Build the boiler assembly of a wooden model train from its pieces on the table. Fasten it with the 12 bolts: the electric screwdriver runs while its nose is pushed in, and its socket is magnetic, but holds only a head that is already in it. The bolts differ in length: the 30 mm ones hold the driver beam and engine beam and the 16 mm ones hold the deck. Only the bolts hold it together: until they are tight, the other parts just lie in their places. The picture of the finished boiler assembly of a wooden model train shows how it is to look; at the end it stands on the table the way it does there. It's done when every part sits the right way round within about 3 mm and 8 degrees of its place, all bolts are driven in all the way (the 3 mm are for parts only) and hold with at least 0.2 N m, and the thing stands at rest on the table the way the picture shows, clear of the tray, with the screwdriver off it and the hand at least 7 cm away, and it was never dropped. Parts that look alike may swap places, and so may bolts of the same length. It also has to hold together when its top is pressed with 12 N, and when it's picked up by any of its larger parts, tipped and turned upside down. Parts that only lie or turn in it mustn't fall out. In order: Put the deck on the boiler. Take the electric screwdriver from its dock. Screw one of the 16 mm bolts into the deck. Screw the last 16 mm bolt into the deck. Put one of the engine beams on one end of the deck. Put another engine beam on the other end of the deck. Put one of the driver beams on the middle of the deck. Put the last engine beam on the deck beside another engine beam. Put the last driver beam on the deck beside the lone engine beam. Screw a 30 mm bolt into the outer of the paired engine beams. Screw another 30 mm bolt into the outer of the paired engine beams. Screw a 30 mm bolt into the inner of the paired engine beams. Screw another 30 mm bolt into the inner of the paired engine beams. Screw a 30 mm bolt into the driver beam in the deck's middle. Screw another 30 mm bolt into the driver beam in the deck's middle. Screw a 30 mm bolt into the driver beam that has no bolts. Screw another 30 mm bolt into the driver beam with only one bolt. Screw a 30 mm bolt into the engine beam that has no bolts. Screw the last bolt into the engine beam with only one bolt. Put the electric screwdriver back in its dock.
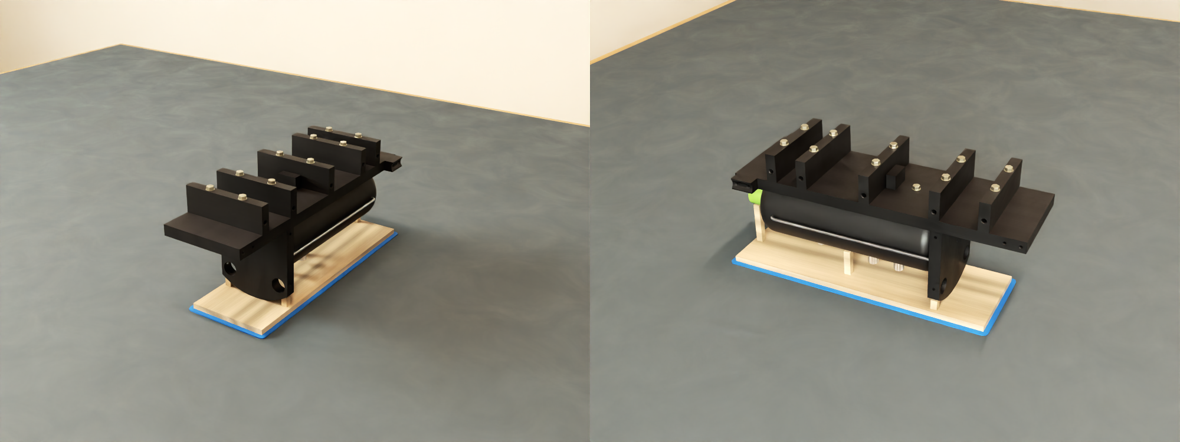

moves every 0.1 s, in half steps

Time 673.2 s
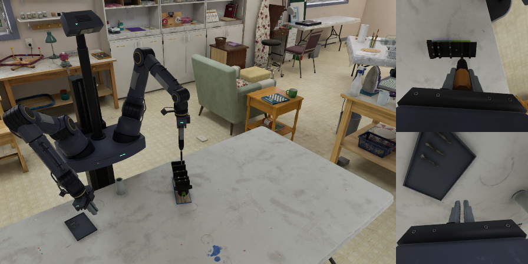C529 R374755508533594507501492600007e316633517 L475694583499600500490500600028e425602634

R443512489479444521500
R443512489481442520500
R443510489485442521500
R443510491488442522500
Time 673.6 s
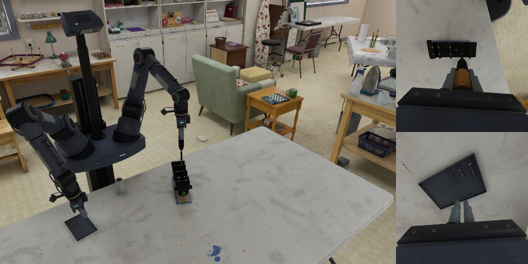C529 R362758505515599504458503591007e318631519 L475694583499600500490500600028e425602634

R448510494490446522500
R458506497492456517500
R470504498495468512500
R481502499496482507500
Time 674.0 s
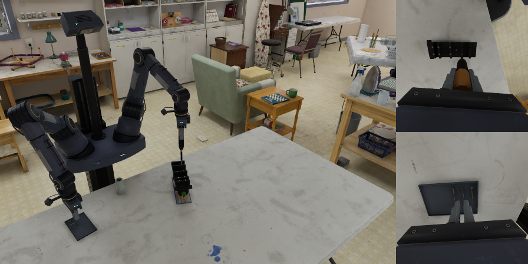C529 R352760504502600501429501571007e320631519 L475694583499600500490500600028e425602634

R492500500499492504500
hold
R499498502500500500500
hold
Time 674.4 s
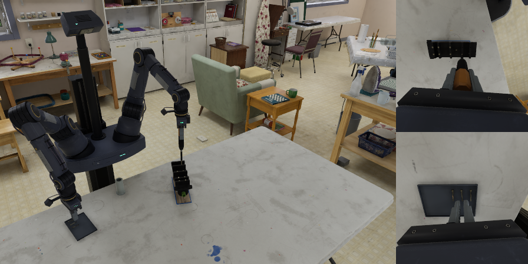C529 R351760504500600500426500568007e320631519 L475694583499600500490500600028e425602634

hold
R501500502
hold
hold
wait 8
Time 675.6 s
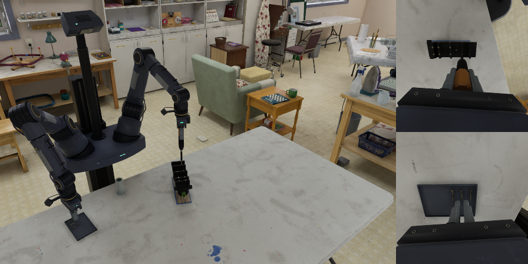C529 R351760504500600500427500568007e321631519 L475694583499600500490500600028e425602634

hold
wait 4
R498502501
R498508501 L501496504
R498514499 L501498504
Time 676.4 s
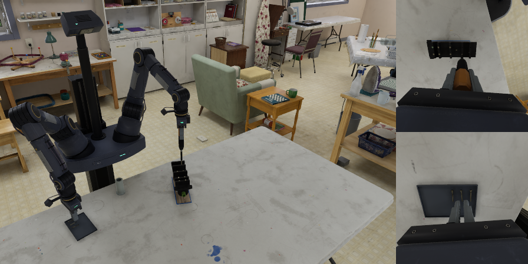C529 R351761504500600500427500568007e321631519 L475694583499600500490500600028e425602634

R496518499
R496516501500498500500 L499500502
R498512501 L499500502
R498508501 L499502502
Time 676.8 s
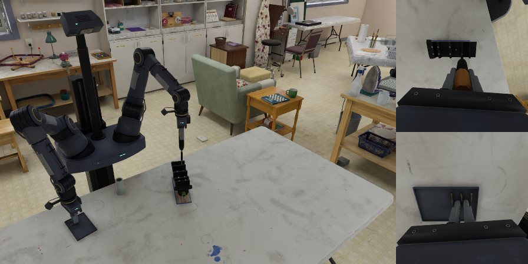C529 R351765503500600500426500567007e322634517 L475695583499600500490500600028e425602634

R499506502 L499502502
R499504502 L499500502
R501504502 L499500502
R500504500
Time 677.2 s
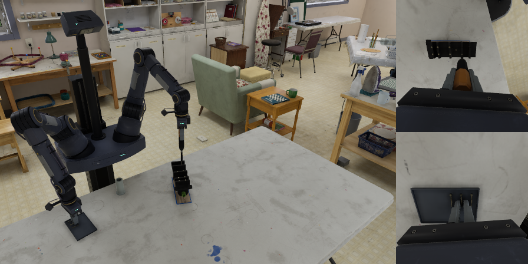C529 R351766504500600500426500567007e323635516 L475696583499600500490500600028e426602634

R498502501
hold
R499500502
hold
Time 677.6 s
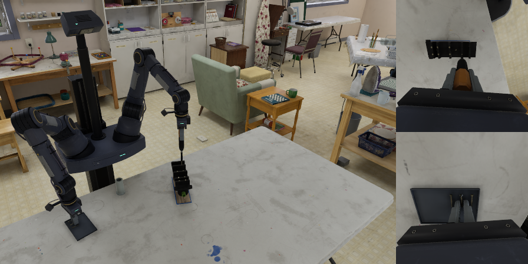C529 R351766503500600500426500567007e323635516 L475696583499600500490500600028e426602634

hold
hold
hold
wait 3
R499500502500500500493 L499498502
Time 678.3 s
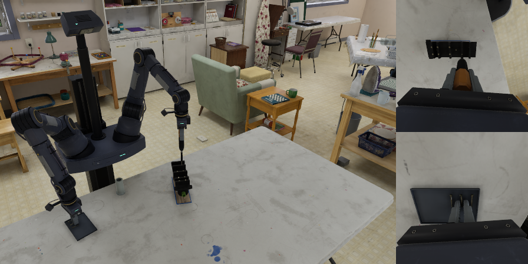C529 R351766503500600500426500567007e323635516 L475696583499600500490500600028e426602634

L499502502
L499508502
L498512501
L498514501
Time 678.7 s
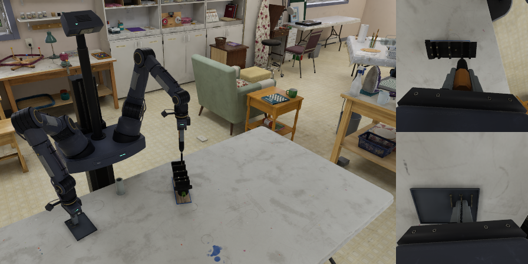C529 R351766503500600500426500567002e323635516 L475698583499600500490500600028e426603633

L499512502
L499510502
hold
L500500500
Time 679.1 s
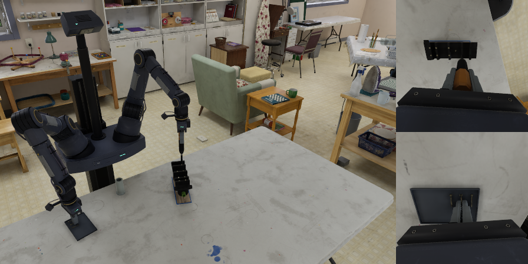C529 R351766503500600500426500567002e323635516 L475701583499600500490500600028e426603631

L501498502
hold
hold
L499498502
hold
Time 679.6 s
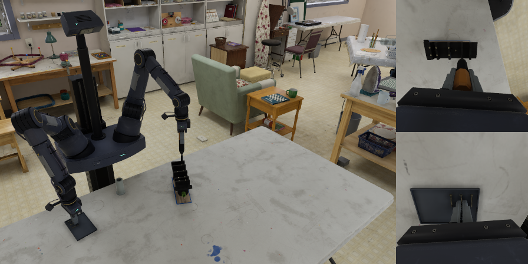C529 R351766504500600500426500567002e323635516 L475701583499600500490500600028e426603631

L498498501
hold
L498498501
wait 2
L501498502
hold
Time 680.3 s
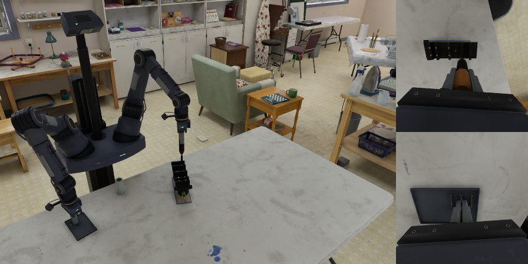C529 R351766504500600500426500567002e323635516 L475701583499600500490500600028e427603631

hold
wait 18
R500494500 L499500502
R502488499499504498500 L499504502
R507480496501512496500 L499508502
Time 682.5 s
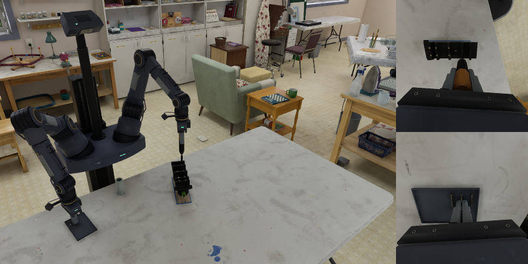C529 R351765503500600500427500568002e323635516 L475701583499600500490500600028e427603631

R515474487504524491500 L501508502
R526470476506538486500 L501506502
R538470464507548481500
R549472453510556478500
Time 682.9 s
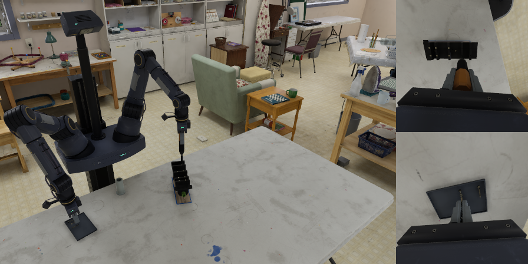C529 R356759498511599503448503585002e316634517 L475702583499600500490500600028e427603630

R557474446514560477500
R565478444517560479500 L499506502
R569480443519558480500
R574478446521558479500
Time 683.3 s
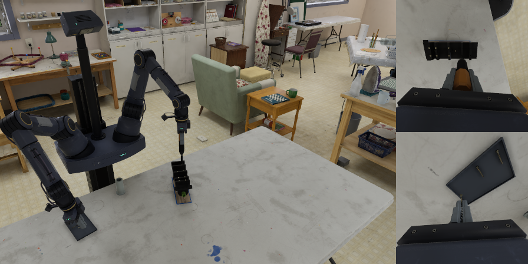C529 R371755485528596507491496600002e313640513 L475702583499600500490500600028e427603630

R576476447523558479500
R576478451528558480500
R572480461530556481500 L499506502
R572478467532554481500
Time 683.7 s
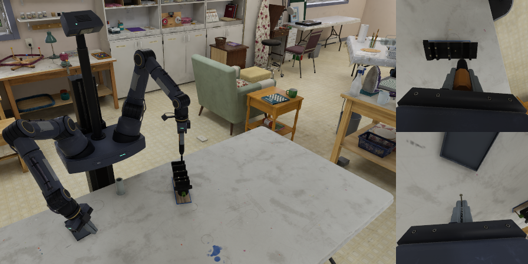C529 R387750475546588510532473591002e316647509 L475702583499600501490499600028e427603630

R572476475536554481500
R570476484538552481500
R571476492539550483500
R571476501543548484500 L501506502
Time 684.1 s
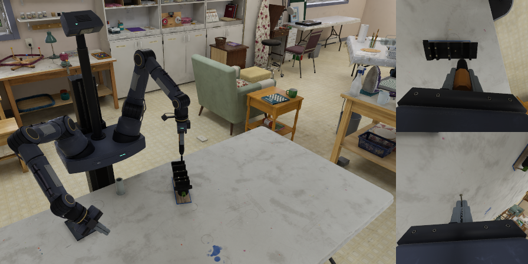C529 R403745470561578513558444560002e321653507 L475702583499600501490499600028e427603630

R569478509545546483500
R568482518547544482500
R566482527548542484500 L499506502
R567482537549540484500
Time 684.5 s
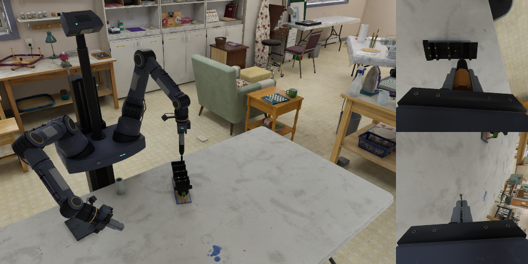C529 R419741474575564515563423513002e325658505 L475702583499600501490499600028e427604630

R563482547552536485500
R563484553556536484500
R561484560558534484500 L499506502
R556486565558530486500
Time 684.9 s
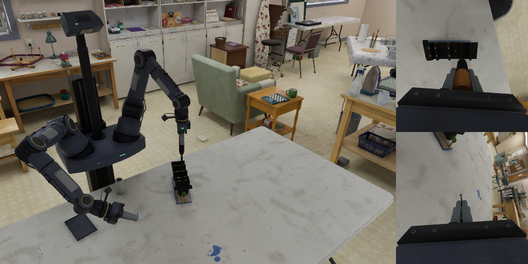C529 R432738485586548517551422464002e326663504 L475703583499600501490499600028e427604630

R553486570558526486500
R550490575560524485500
R545490577561522487500
R541490580561518487500
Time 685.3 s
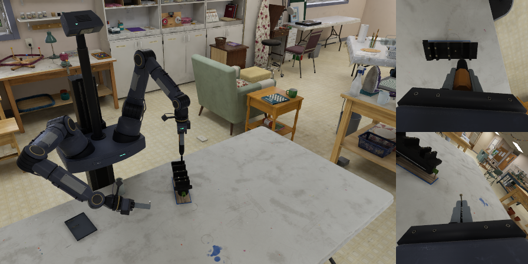C529 R444736501593531519534445424002e325674502 L475703583499600501490499600028e427604630

R536492577561516487500 L499506502
R531498572563514486500
R526502563561510487500
R518502547549506488500
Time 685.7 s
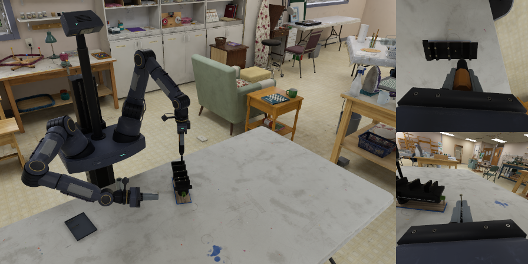C529 R451735516597513519521484404002e324693502 L475703583499600500490499600028e427604630

R513500532535504492500
R509502518520502496500 L499506502
R507500509508502498500
R505498503 L499506504
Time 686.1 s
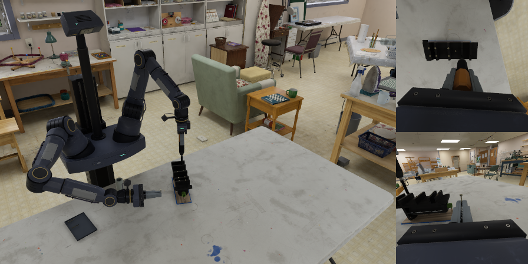C529 R453736521598506518518500402002e324701504 L475703583499600500490500600028e427604630

R502498501500500500500
hold
L499506502
hold
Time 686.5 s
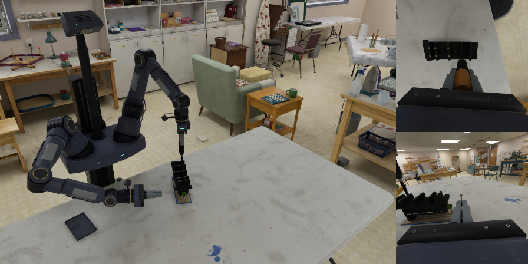C529 R454736521598506518518501402002e325701504 L475703583499600500490500600028e427604630

hold
hold
hold
L499506502
